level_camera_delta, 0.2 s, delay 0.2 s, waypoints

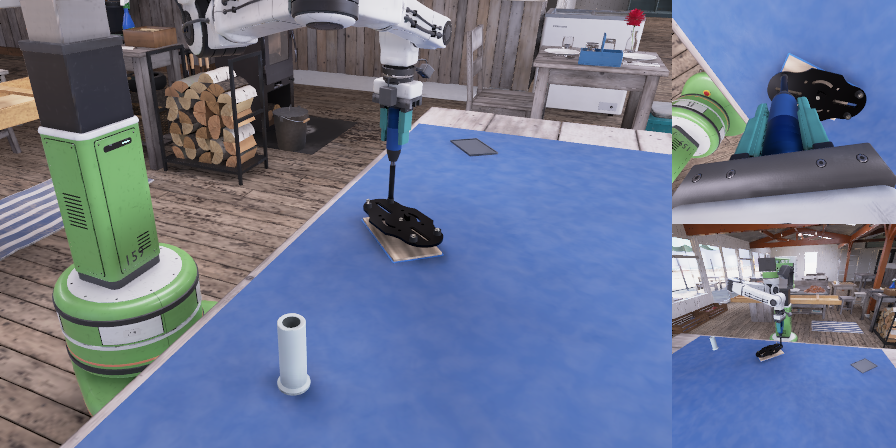R 131 357 1118, 0 100 0, 77 0 -63, 34. Base. Camera 557, 0 46 89, 100 0 0

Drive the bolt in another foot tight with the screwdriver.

R499503500500500501466 B500500500
